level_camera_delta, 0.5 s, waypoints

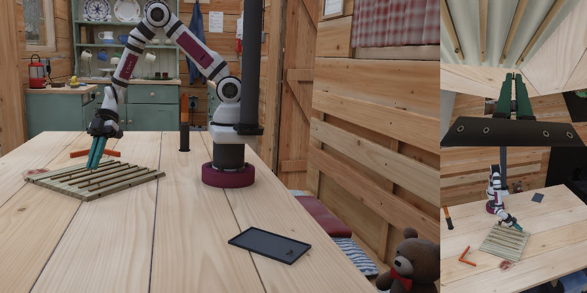R -354 310 1099, -11 75 -65, 93 -16 -33, 6. Camera 1149, 1 22 98, 100 -2 0

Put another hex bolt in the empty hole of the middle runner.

R455529540494507520494
